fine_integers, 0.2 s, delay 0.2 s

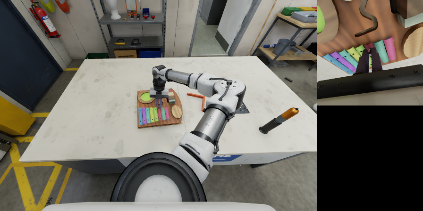R 712 -3 55, -31 1 -95, -4 -100 1, 8. Base. Head 0 52. Camera 245 0 657, 62 0 -79, 0 -100 0
71246,-279,5530,-31017,680,4858,819,0,0,0,-6,9070

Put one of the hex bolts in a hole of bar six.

71249,-283,5260,-31018,681,4859,710,4,-18,0,-21,9071
